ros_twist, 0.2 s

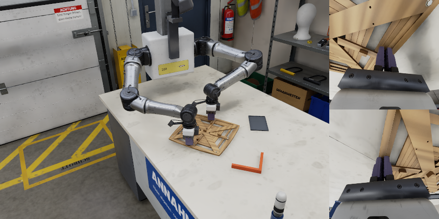R 608 -122 28, 0 0 -100, -85 53 0, 5. L 443 91 27, 0 0 -100, -85 53 0, 5. Base. Camera 1651 -568 896, -82 26 -51, 33 94 -6

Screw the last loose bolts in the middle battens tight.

right_twist: {linear: {x: -0.021, y: 0.030, z: -0.001}, angular: {x: -0.01, y: 0.00, z: -2.12}}
right_gripper: {position: 0.006}
left_twist: {linear: {x: -0.024, y: 0.030, z: 0.000}, angular: {x: 0.01, y: 0.01, z: -2.14}}
left_gripper: {position: 0.006}
cmd_vel: {linear: {x: 0.000, y: 0.000}, angular: {z: 0.00}}
